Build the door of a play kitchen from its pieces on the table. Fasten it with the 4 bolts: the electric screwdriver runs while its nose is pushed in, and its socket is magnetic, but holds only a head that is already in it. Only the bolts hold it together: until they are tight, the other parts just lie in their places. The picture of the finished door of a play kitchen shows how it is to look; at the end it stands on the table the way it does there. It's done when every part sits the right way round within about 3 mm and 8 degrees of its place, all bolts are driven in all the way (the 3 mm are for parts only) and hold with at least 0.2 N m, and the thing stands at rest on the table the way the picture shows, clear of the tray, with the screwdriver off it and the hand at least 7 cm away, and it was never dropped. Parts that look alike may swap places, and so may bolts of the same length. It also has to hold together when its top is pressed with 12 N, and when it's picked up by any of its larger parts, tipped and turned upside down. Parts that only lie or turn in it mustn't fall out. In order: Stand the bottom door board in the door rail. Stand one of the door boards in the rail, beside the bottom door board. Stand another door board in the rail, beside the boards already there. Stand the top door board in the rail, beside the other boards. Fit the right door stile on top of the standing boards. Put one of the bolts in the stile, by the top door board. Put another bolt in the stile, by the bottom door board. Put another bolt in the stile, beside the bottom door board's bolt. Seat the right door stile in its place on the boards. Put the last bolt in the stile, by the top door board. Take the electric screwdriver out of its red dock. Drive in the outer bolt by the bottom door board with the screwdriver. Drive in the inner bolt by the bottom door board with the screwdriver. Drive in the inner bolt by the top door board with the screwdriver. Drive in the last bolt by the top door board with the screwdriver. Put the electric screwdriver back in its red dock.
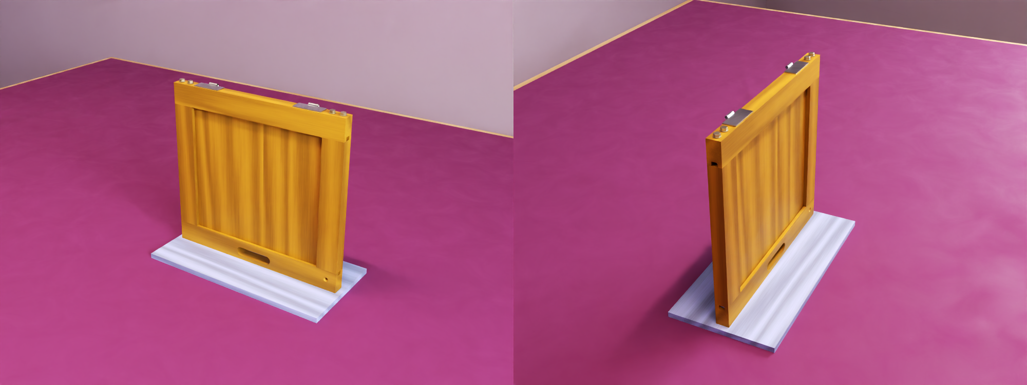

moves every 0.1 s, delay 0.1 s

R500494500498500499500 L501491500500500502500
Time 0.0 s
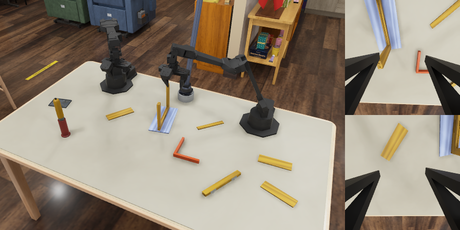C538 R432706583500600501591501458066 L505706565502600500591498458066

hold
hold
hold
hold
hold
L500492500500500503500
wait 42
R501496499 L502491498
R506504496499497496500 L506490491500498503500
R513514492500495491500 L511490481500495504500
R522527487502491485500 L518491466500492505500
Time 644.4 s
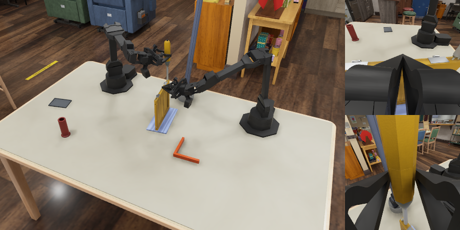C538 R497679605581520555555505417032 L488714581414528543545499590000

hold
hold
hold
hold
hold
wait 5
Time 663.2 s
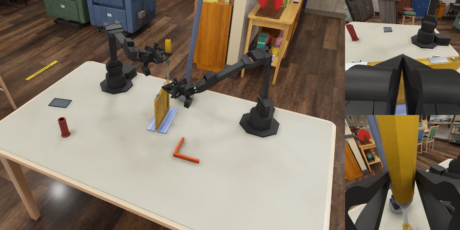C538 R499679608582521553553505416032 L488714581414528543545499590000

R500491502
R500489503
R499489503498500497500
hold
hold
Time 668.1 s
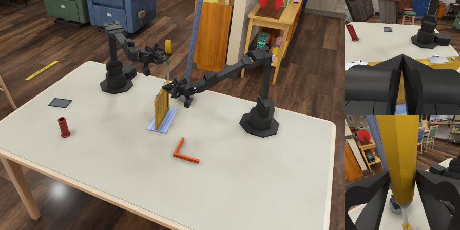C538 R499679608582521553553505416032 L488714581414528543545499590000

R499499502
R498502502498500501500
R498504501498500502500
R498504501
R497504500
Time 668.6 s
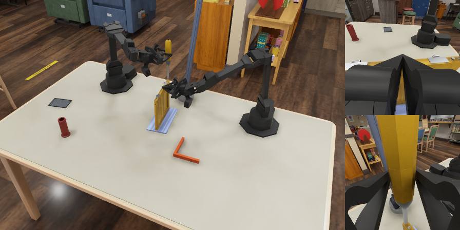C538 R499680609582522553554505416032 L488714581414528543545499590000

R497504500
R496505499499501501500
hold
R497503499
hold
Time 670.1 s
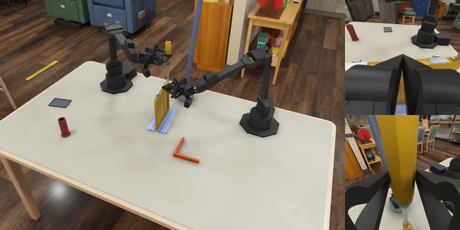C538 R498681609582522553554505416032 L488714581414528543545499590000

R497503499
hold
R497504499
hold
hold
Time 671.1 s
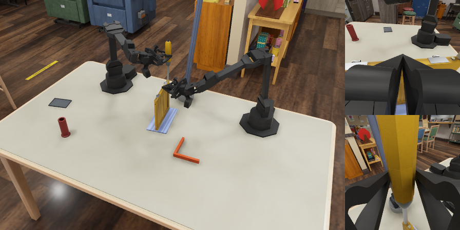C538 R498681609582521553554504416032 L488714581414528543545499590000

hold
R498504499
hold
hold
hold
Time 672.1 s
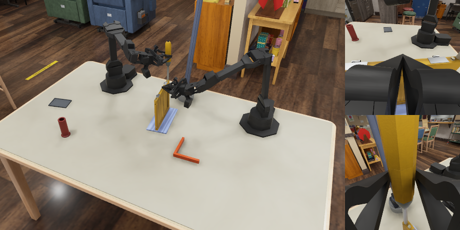C538 R498682609582521553554505416032 L488714581414528543545499590000

R497504499
R497504499500501502500
hold
R498504499
R498504499
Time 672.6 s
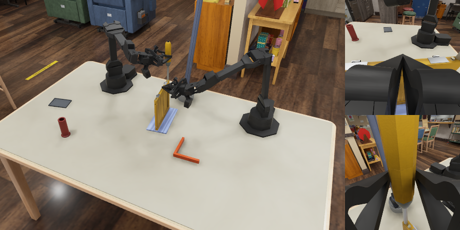C538 R498682609582521553554504416032 L488714581414528543545499590000

hold
R498504499
hold
hold
R497504498
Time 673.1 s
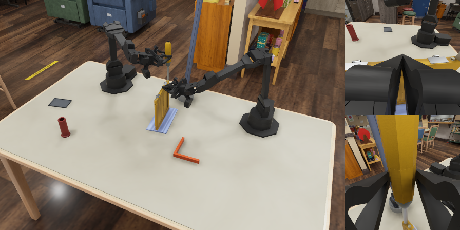C538 R498682609582521553554504416032 L488714581414528543545499590000

hold
hold
hold
R497505498
hold
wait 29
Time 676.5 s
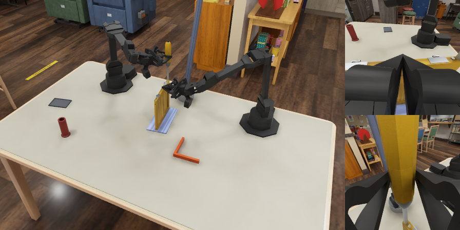C538 R498682609582521553554504416032 L488714581414528543545499590000

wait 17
R497504499
R496492501498501500500
R494476505497500497500
R494468506497500496500
R495467506
R496463505
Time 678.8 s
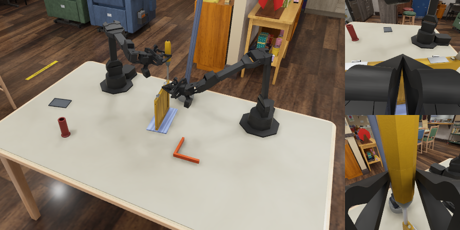C538 R498680609582521553554504416032 L488714581414528543545499590000

R497460506496501495500
R491459501496503495500
R481459494496507495500
R466467483496512495500
R452479473497517496500
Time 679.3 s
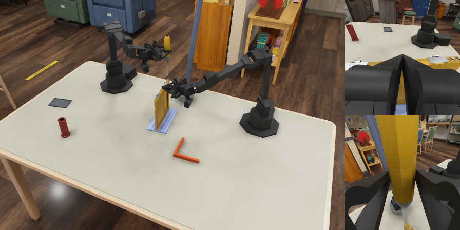C538 R496673606584520550550506413032 L488714581414528543545499590000

R443489468497520496500
R440495468498521496500
R440496471497521497500
R442495475497521497500
R441495474497521497500 L501495500499500500500
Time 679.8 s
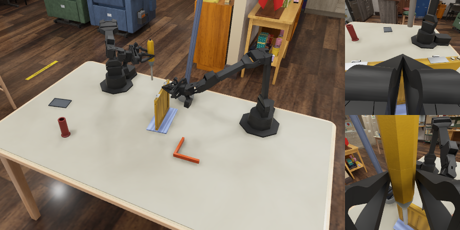C538 R475674593594519528527505404032 L488714581414528543545499590000

R440496472497521497500 L502475499499500503514
R439499470497521498500 L509463498499501504509
R439503469498521498500 L518457497499503505519
R439503469498521498500 L529454496499505504500
R437502468498521498500 L538459495498506502526
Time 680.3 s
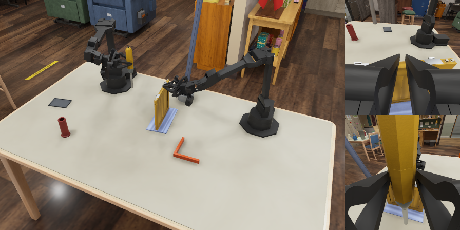C538 R448678578598519496495505400032 L491709581415528545546498589013

R435502467498521499500 L544467495497506500500
R434501466497521499500 L547472495496507499513
R435500468496521499500 L543478496496506499500
R436499470496520499500 L536483496497504499500
R435499472497521499500 L524487498497503500500
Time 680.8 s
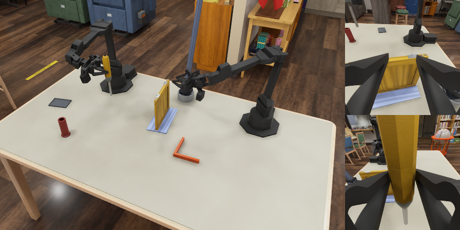C538 R422683565593519468467506406032 L507700579420532551553498585040

R434498474497521500500 L514489499
R433499474497521500500 L507491500499501501500
R432500475497521500500
R432500475497521500500
R431499475497521500500 L503490500
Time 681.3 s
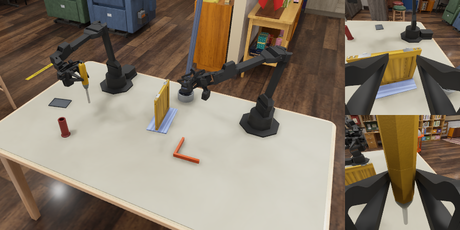C538 R395688554580519443441506419032 L511700579422535552555498584040

R431497476497521500500
R431497478496520501500
R440503483496518501500
R453511489497514500500
R471514493497509500500
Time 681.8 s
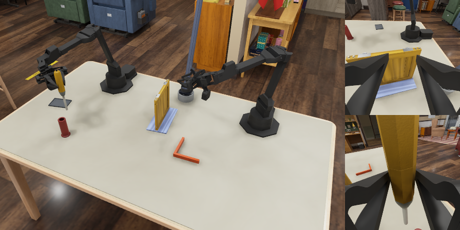C538 R368694546562520424422506438032 L512700579422535552555498584040

R486513495
R496507497
hold
R502491500
R503485501496500501500
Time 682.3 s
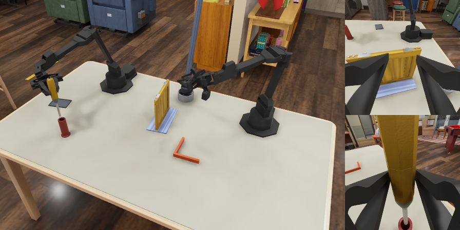C538 R363701545558520421419506442032 L512700579422535552555498584040

R503483501
R503482501
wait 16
R503488501
R503501500497501500500
R503514499
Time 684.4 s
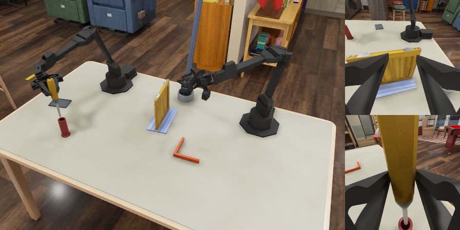C538 R363702545558520421419505442032 L512700579422535552555498584040

R502525498498501499500
R501531497
R501532497
R501531497
R500531497
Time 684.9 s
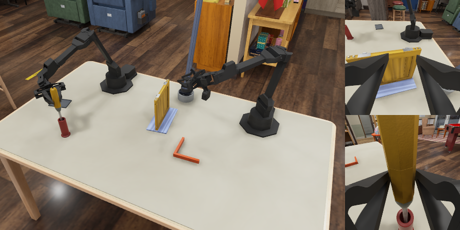C538 R363716545558520421419505442032 L512700579422535552555498584040

R500527497
R499520498
R499511498
R500504499
R500501499
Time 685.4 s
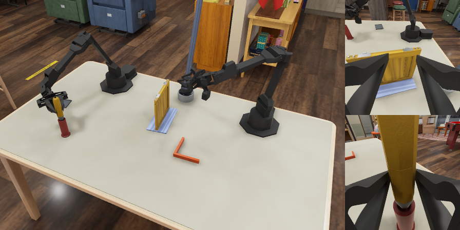C538 R363728545558520421419506442032 L512700579422535552555498584040

R499499499
R499498498
R499496498
hold
hold
hold
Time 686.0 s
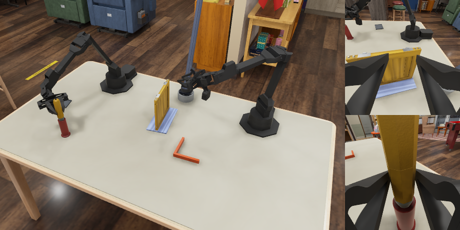C538 R363730545558520421418506442032 L512700579422535552555498584040

hold
hold
hold
R500495498498501500522
hold
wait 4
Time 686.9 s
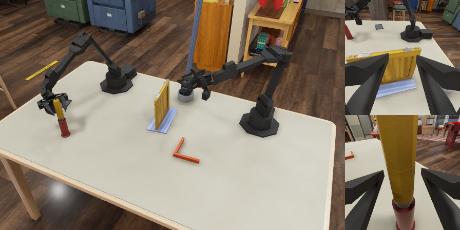C538 R363730545557519420418506443054 L512700579422535552555498584040

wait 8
R500495499499500501512
R498489503498500501500
R494482509497500502500
R488478518
R483475527
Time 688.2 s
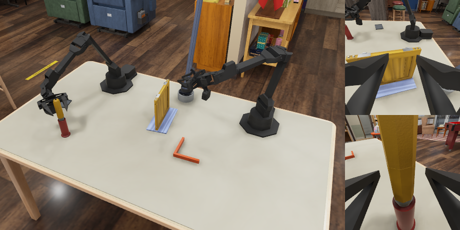C538 R363730546557519420418506443066 L512700579422535552555498584040

R479474531
R479476532498500503500
R482478528
R486479522
R492481515
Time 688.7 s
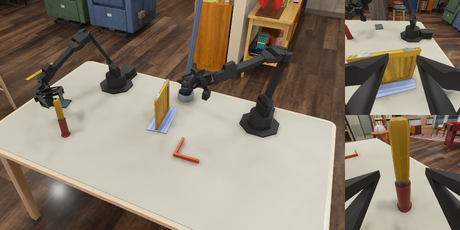C538 R354727558557519420418506443066 L512700579422535552555498584040

hold
hold
hold
hold
hold
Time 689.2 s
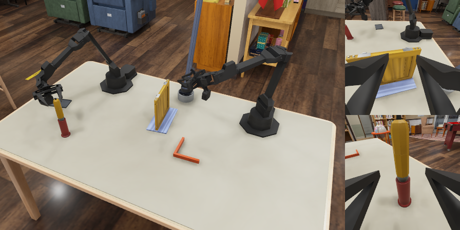C538 R353726560557520420418506443066 L512700579422535552555498584040

hold
hold
hold
hold
hold
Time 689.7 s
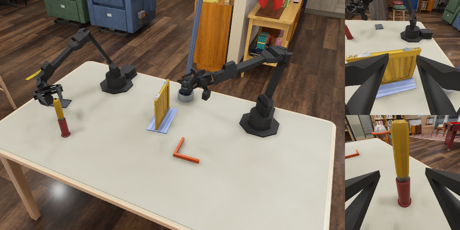C538 R353726560557520420418506443066 L512700579422535552555498584040

done
